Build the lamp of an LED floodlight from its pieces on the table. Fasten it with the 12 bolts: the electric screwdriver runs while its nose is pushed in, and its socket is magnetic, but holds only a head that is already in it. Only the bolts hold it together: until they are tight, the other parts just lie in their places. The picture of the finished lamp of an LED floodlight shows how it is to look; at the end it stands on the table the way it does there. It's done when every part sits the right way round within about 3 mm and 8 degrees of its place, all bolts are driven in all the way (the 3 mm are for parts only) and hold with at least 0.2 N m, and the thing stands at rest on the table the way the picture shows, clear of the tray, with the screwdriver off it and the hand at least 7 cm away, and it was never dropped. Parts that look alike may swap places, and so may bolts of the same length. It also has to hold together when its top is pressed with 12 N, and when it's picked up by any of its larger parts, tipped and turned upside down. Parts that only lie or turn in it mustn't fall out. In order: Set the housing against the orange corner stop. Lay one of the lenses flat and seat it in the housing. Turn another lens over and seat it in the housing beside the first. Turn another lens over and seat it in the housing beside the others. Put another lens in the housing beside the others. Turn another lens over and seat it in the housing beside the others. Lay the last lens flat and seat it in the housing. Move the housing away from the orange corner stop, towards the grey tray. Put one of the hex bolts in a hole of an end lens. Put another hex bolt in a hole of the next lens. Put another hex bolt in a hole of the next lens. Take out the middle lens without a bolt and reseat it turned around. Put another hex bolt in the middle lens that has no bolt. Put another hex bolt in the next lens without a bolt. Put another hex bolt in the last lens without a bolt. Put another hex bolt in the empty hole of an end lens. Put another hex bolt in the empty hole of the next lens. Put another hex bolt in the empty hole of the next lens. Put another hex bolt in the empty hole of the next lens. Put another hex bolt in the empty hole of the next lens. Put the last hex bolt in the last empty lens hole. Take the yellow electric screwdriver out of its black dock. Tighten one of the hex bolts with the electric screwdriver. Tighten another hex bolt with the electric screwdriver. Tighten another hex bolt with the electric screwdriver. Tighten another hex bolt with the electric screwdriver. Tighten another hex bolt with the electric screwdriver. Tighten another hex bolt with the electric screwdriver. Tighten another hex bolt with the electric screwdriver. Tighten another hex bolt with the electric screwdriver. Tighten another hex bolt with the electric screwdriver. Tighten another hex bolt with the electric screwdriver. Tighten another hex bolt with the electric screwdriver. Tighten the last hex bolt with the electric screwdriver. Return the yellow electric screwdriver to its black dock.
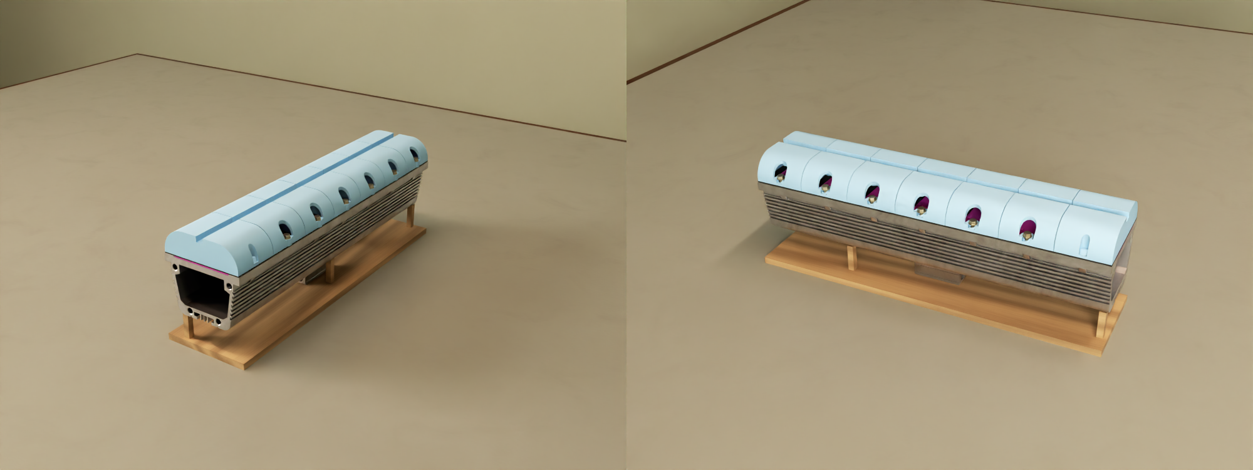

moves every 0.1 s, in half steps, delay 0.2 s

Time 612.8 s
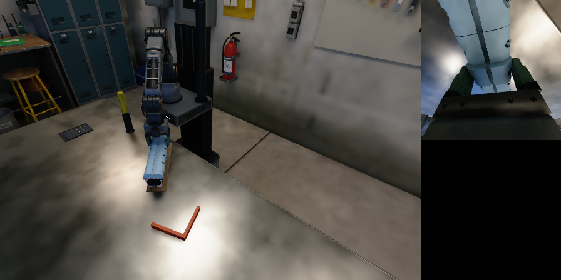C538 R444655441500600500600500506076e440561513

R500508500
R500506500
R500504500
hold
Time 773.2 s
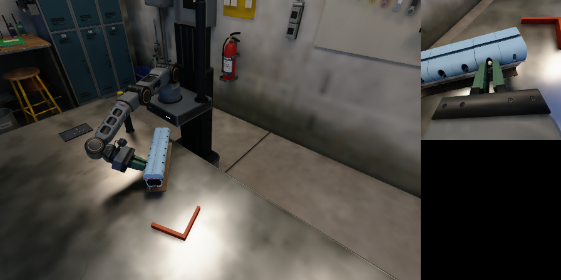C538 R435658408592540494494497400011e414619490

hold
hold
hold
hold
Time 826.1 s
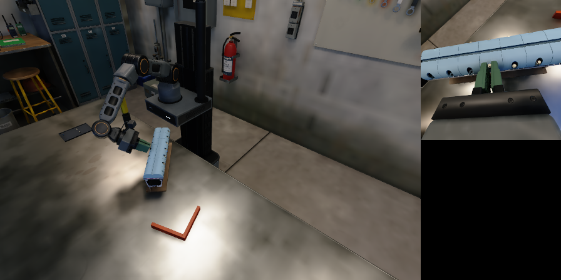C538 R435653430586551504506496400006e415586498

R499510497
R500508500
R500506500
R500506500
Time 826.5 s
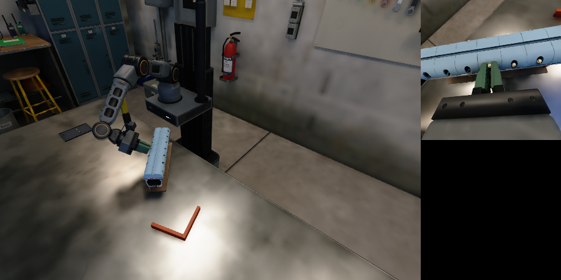C538 R435655430586551504506496400006e414587497

R500504500
R500504500
hold
hold
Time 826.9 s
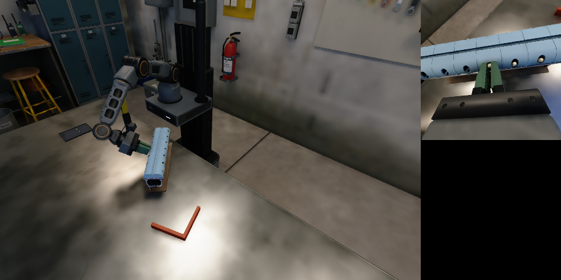C538 R435656430586551504506496400006e414588497

hold
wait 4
R500500500501500498514
R500500500501500498505
hold
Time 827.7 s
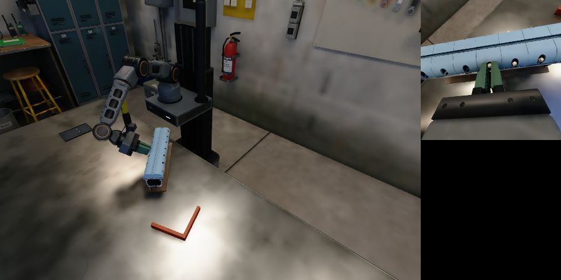C538 R435656430586550504506497400006e414588497

hold
hold
hold
hold
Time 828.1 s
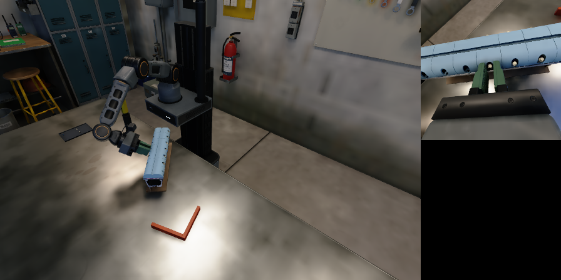C538 R435656430586550504506497400011e414588497

hold
hold
hold
hold
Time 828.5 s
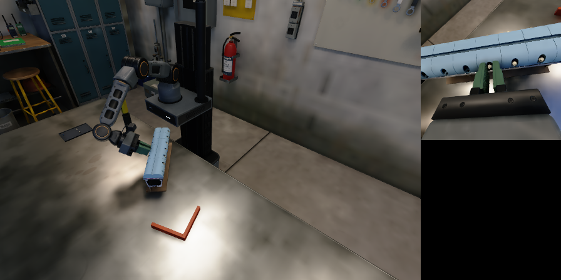C538 R435656430586550504506497400011e414588497

hold
hold
hold
hold
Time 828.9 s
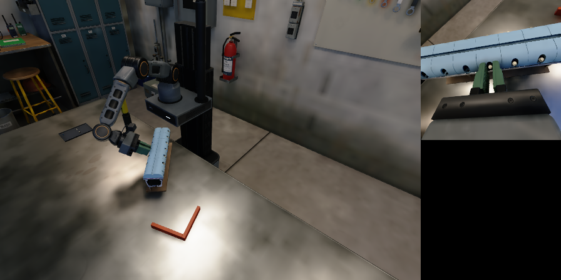C538 R435656430586550504506497400011e414588497

hold
R497498501
R492490502
R482482505499500502500
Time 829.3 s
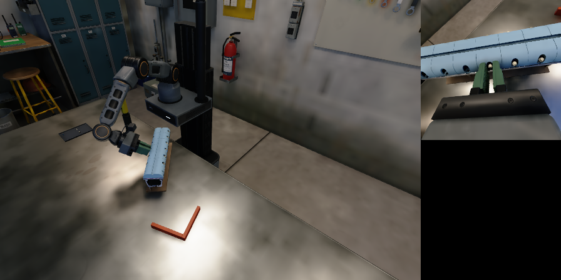C538 R435656430586550504506497400011e414588497

R463488516500506507500
R442500529499512512500
R425508541501514517500
R417514546502516518500
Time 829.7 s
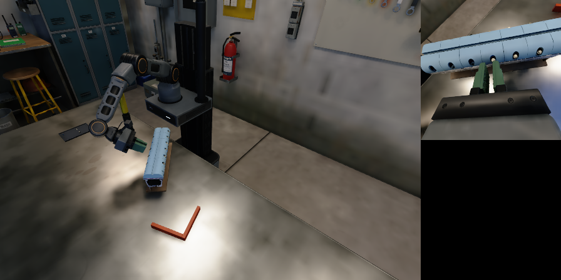C538 R427654433584554500502497400011e411583501

R413516548501518520500
R412516549503518521500
R412514552504518519500
R415516549504516519500
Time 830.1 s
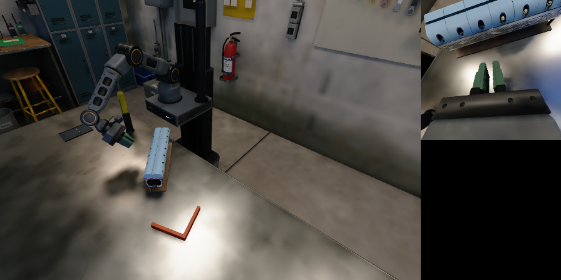C538 R408657444574566490489497401011e405576509

R415516549506516521500
R414516551506518521500
R412516552507518519500
R414516551507518519500
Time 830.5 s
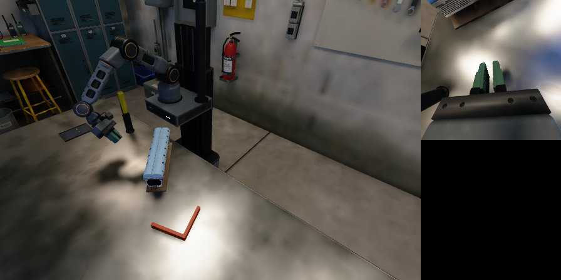C538 R388661455562577483476498403011e399571517

R412516549508518520500
R412516549508518520500
R411518551508518520500
R412516552509518518500
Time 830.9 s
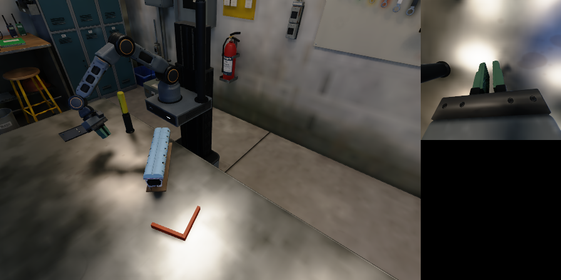C538 R369664466548586479463499407011e393570523

R412516549509518518500
R413518548512518518500
R413518548512518518500
R410516548512518518500
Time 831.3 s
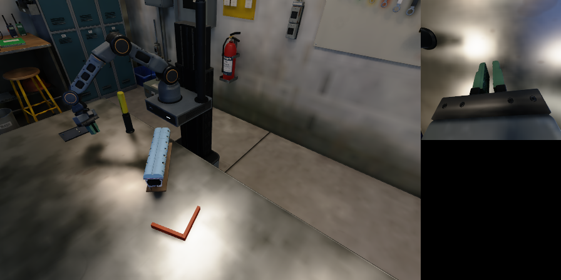C538 R350668477533592481450499413011e387571528

R409516550512518518500
R412516549513518516500
R417516546513516516500
R426514539512514515500
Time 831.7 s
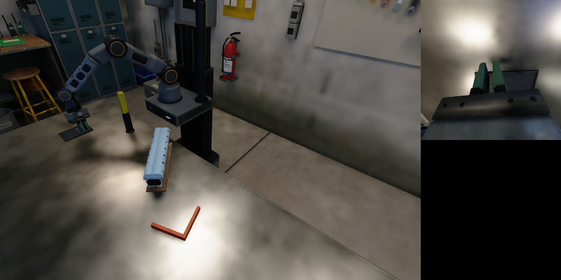C538 R330671489519597486439500421011e381576532

R447510529508510510500
R469506518506506506500
R487502508503504502500
hold
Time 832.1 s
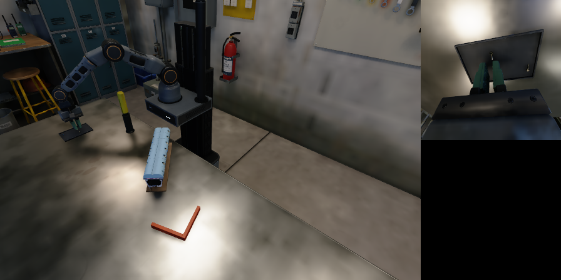C538 R318674496510599491433500426011e377580534

hold
hold
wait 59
R501500498501500503500
R502500497506500506500
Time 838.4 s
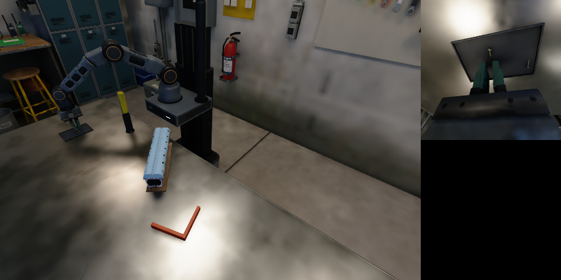C538 R317674496510599491432500427011e377580534

R503500495511500512500
R504500493517500518500
R508502491520500520500
R509502489522500524500
